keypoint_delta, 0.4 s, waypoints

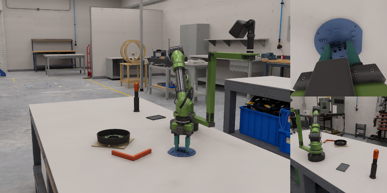R 172 493 1390, 0 100 0, -91 0 41, 40. Camera 513, 0 17 98, 100 0 0

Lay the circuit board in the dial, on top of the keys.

R490469504493500503505500497
